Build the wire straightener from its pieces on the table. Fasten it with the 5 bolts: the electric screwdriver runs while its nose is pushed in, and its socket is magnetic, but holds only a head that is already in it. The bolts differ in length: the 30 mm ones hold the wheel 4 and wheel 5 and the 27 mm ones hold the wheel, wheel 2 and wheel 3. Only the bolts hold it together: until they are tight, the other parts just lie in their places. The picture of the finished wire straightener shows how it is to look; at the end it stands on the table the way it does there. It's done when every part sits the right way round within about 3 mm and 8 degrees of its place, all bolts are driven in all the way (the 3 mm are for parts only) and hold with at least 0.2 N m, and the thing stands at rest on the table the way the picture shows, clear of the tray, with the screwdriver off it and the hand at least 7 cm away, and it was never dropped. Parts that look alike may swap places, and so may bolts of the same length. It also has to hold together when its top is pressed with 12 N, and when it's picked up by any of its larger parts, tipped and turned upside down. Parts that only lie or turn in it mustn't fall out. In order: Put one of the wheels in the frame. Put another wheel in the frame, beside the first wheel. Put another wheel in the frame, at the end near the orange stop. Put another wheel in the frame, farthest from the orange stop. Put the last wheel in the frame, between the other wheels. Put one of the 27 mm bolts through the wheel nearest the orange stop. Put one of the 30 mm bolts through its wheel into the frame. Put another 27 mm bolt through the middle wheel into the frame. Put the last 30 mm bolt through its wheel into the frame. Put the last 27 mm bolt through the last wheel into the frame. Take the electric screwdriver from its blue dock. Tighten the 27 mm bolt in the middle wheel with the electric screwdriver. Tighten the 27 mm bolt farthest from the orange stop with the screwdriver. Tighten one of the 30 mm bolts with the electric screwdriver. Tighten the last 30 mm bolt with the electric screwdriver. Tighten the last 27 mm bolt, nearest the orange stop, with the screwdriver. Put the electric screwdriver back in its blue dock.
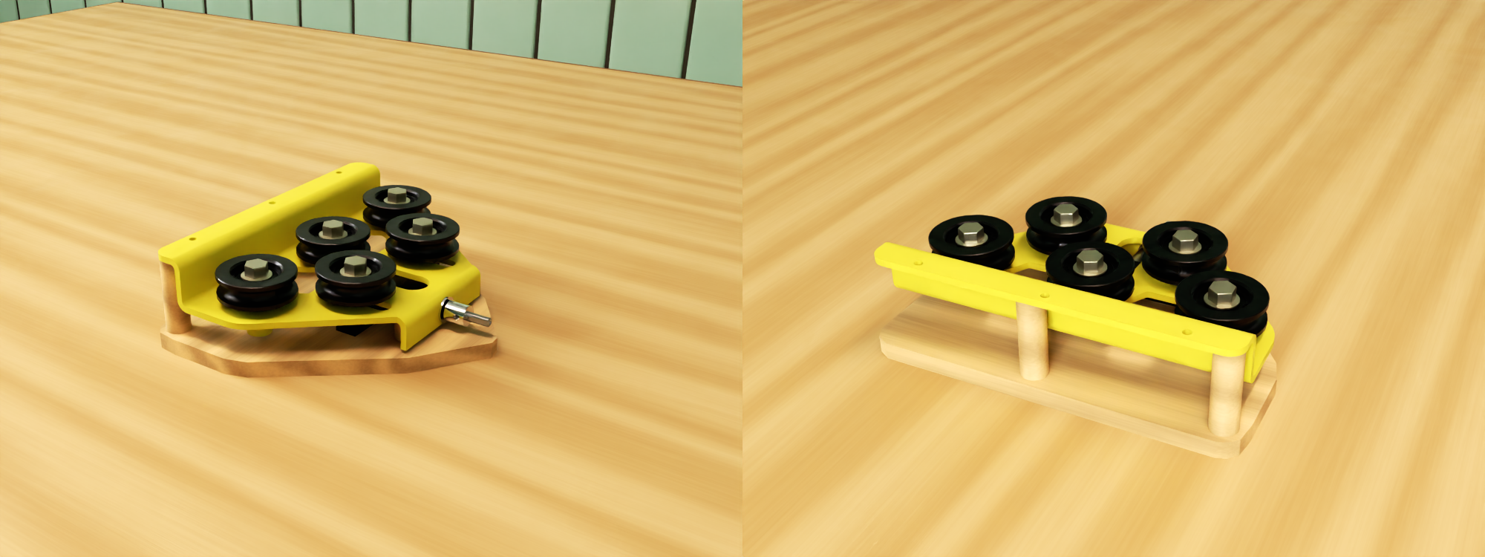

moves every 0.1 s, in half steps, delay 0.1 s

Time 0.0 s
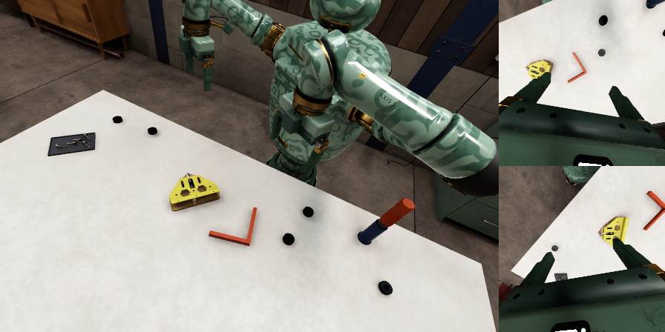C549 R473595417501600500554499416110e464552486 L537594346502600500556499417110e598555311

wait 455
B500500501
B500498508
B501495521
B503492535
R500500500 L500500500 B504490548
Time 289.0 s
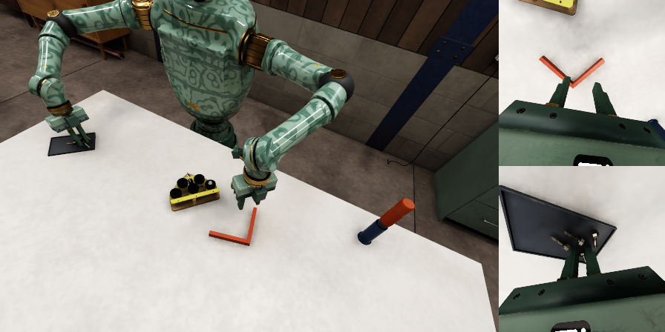C549 R362677411522596485559499581013e338601488 L519648342500600502592499539043e568574392

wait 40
R499492502
R500470500
R505448498498496499500
R519440494496488499500
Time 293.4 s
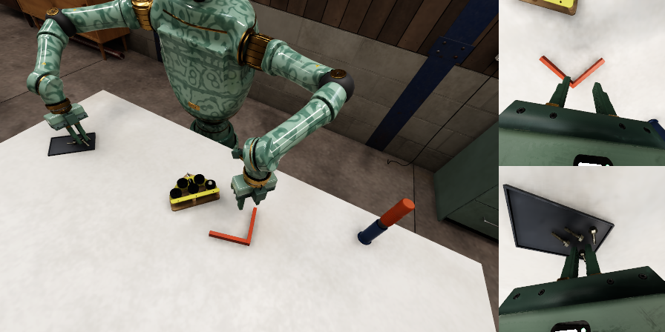C549 R362671411523596485558499581013e338598489 L519648342500600502592499539043e568574392

R531446492492478499500
R538460490488470498500
R542472489486466497500
R545478486486464497500
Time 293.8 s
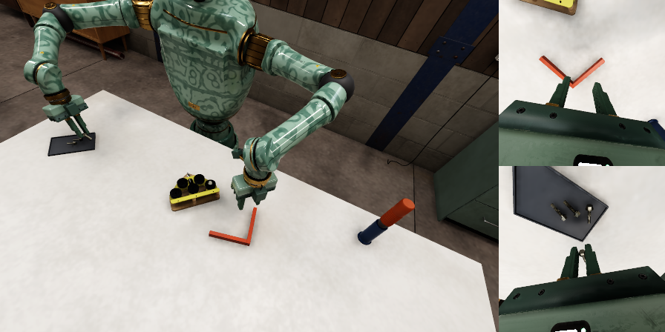C549 R370662409527595482541506591013e337596488 L519648342500600502592499539043e568574392

R546480485486464497500
R548480485486464497500
R547480487486464497500
R545482486484464497500
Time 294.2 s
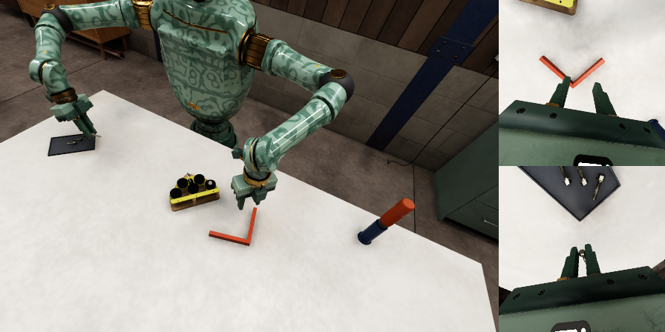C549 R379659406533593481518514597013e338596486 L519648342500600502592499539043e568574392

R545482486482466498500
R546484489482466498500e503496484
R548484490482466498500
R547484487482466498500
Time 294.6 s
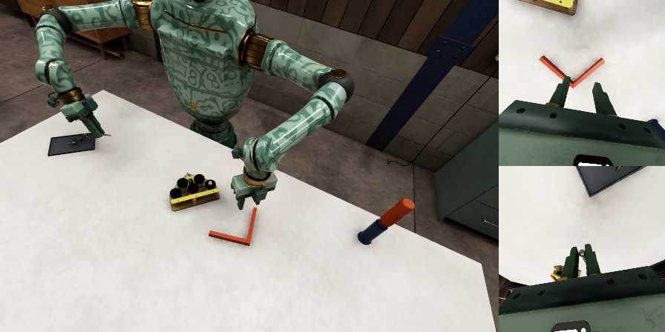C549 R390655402540589479490527596013e339596481 L519648342500600502592499539043e568575392

R545484486481466500500
R547486487481466500500
R547488487480468497500
R545488486480468497500
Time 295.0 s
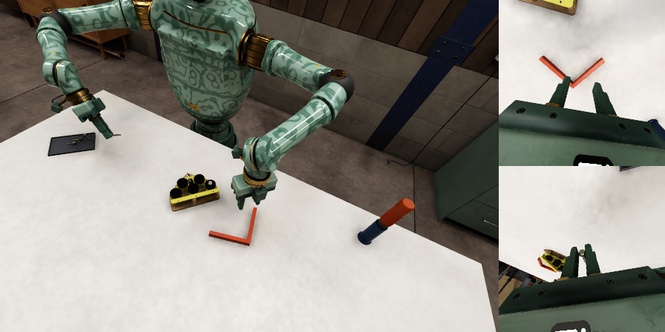C549 R401652399546586477468541585013e341597477 L519648342500600502592499539043e568575392

R543488486479468499500
R546490485477468500500
R548490485477470500500
R545490486477470500500
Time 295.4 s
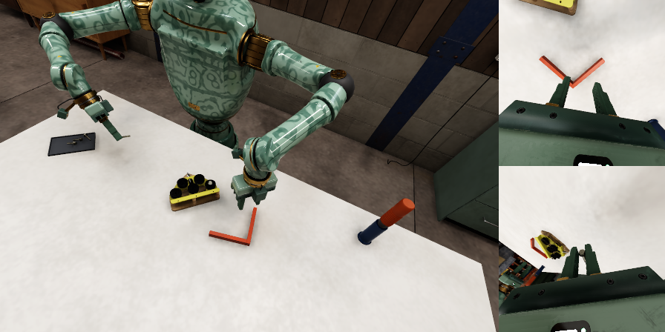C549 R411649395552582475449553568013e344598472 L519648342500600502592499539043e568575392

R545490488475470499500
R545490486475470499500
R545490486477470500500
R545492488477470500500
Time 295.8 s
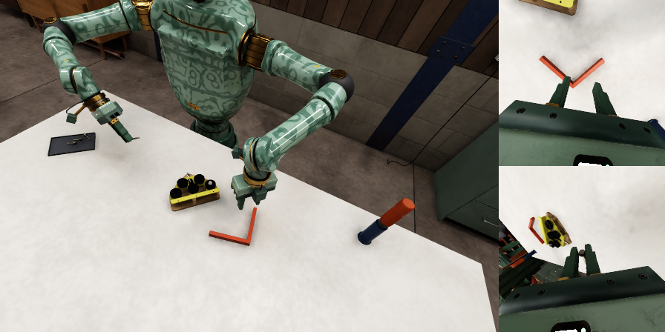C549 R421647392557577473436563544013e347601468 L519648342500600502592499539043e568575392

R546494489475470499500
R543494488473472499500
R543494486472474501500
R543496486472474501500
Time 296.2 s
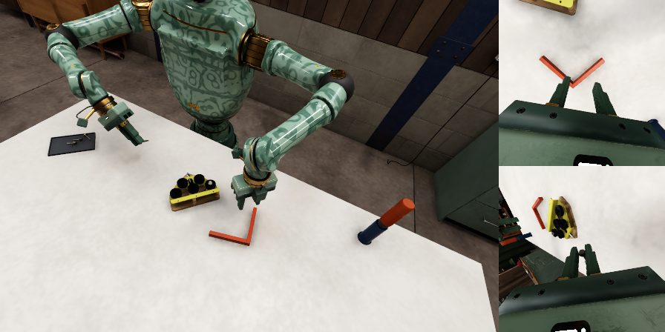C549 R430646390563572472429569517013e350603463 L519648342500600502592499539043e568575392

R543496488472474501500
R545496488472472501500
R545496488472474501500
R546496489470474500500
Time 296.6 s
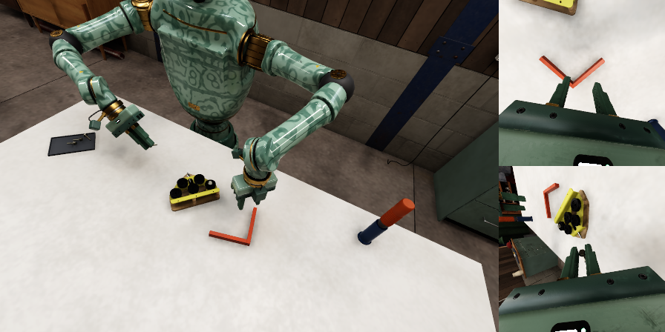C549 R440645387568567471428568488013e354606459 L519648342500600502592499539043e568575392

R546498489470476502500
R545500488470476502500
R545502486470476502500
R545500486470478502500
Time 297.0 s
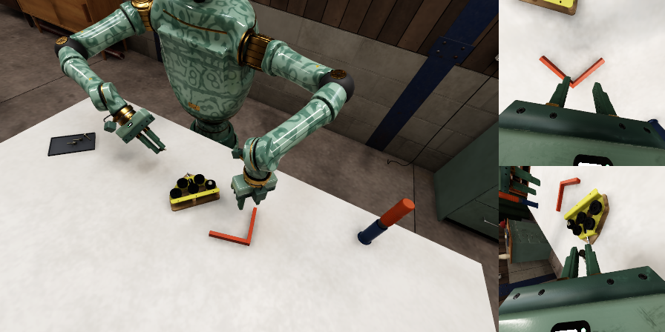C549 R450645385573561470432561460013e360610455 L519648342500600502592499539043e568575392

R545500488468478501500
R545502488468478501500
R546502489468478501500
R546502489468478501500
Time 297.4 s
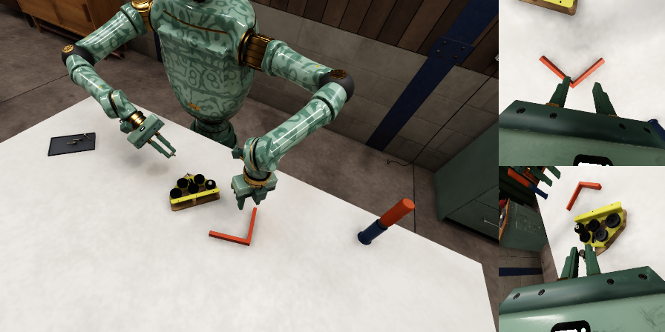C549 R460646382577555469440548437013e366614451 L519648342500600502592499539043e568575392

R545502488468480501500
R545504488468482501500
R545506488467482503500
R545504488465482502500
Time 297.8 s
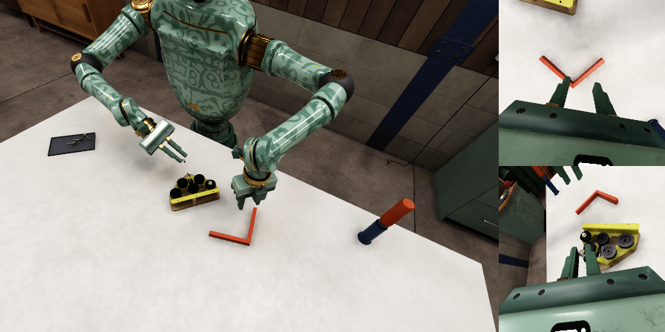C549 R469647380581549468450530419013e372618448 L519648342500600502592499539043e568575392

R543504488465482502500
R541506487466482501500
R536512489470484502500
R528522493478488501500
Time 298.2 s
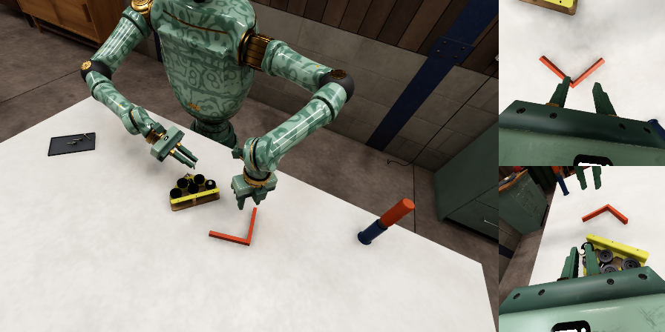C549 R478649377585543468461508408013e380622446 L519648342500600502592499539043e568575392

R518528496487494500500
R510536497494498500500
R504534499
R500520500
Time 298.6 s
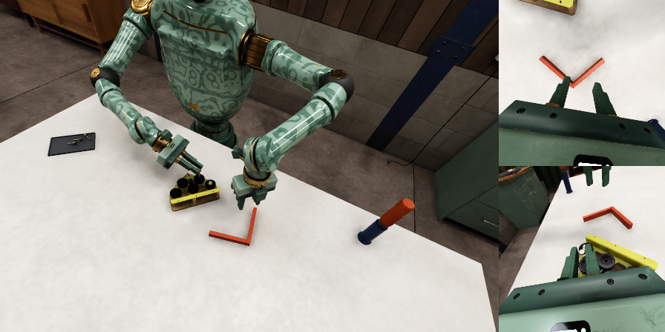C549 R481656377586541468464502407013e385627447 L519648342500600502592499539043e568575392

hold
hold
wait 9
R501502503
R501504503
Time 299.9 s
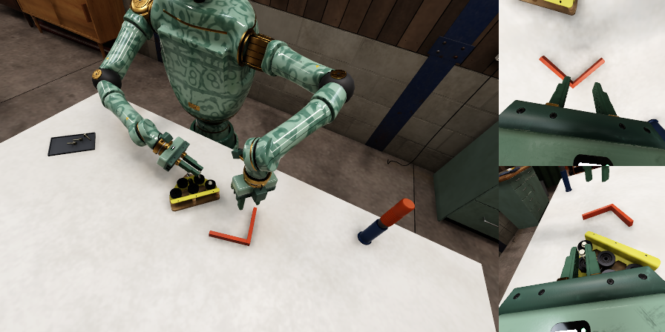C549 R481657377585541468464502407013e385628447 L519648342500600502592499539043e568575392

R499508502
R499508502
R499508502
R502508501
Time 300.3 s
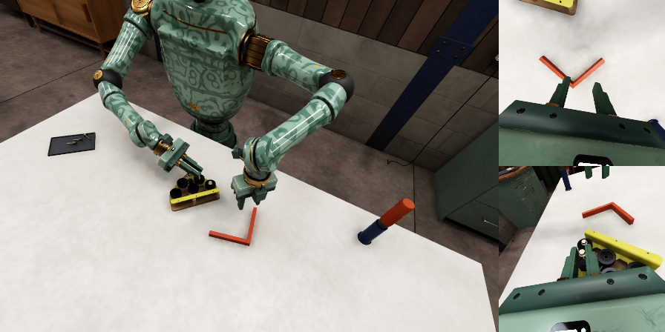C549 R480659377585541468464502407013e385629448 L519648342500600502592499539043e568575392

R502510501
R500510500
R500510500
R500508500
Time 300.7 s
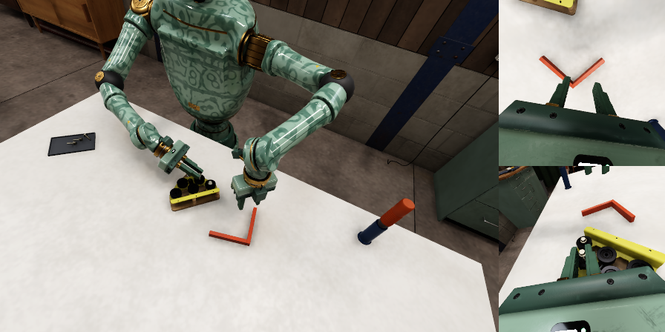C549 R481662377586541468464502407013e386630448 L519648342500600502592499539043e568575392

R502508501
R499510502
R500498500
R500494500
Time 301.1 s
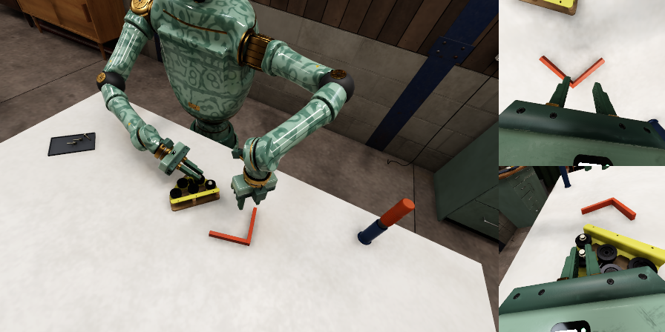C549 R481663377586541468464502407013e387631449 L519648342500600502592499539043e568575392

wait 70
R499498502
hold
R499496502
R499494502
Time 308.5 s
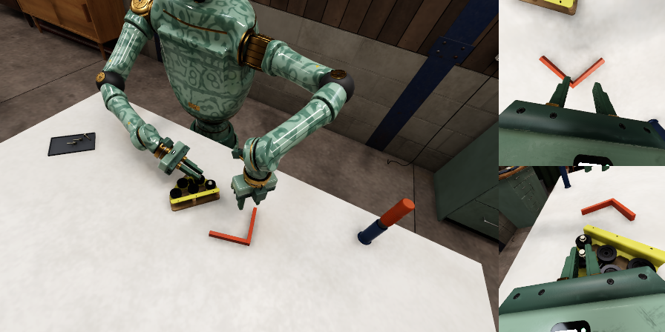C549 R480662377585541468464502407013e387630449 L519648342500600502592499539043e568575392

R500492500
R500492500
R500492500
hold
